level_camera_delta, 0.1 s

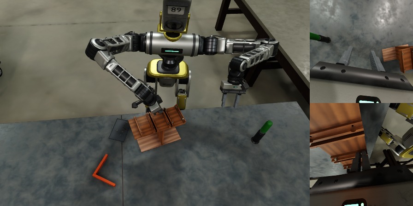R 54 901 667, 43 89 18, -37 -1 93, 6. L 394 818 644, -2 91 -42, -100 0 4, 50. Base. Camera 1880, 2 78 62, 100 -3 0

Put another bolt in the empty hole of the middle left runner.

R500502500500500500494 L500500500 B500500500
